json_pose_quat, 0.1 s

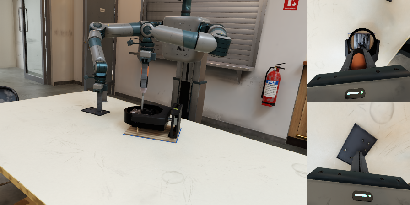R 613 -207 15, 0 0 -100, -83 -56 0, 2. L 662 168 242, 0 0 -100, -84 -54 0, 35. Base. Camera 1597 917 475, -78 -57 -26, -60 79 8
{"right": {"position": [0.613, -0.207, 0.015], "rotation": [0.000, -0.883, 0.469, 0.001], "gripper": 0.002}, "left": {"position": [0.662, 0.168, 0.242], "rotation": [0.002, 0.879, -0.477, 0.001], "gripper": 0.035}, "base": [0.000, 0.000, 0.000]}

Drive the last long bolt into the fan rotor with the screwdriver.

{"right": {"rotation": [0.001, -0.883, 0.469, 0.000], "gripper": 0.000}, "left": {"position": [0.662, 0.169, 0.238], "rotation": [0.003, 0.879, -0.478, 0.000], "gripper": 0.025}}
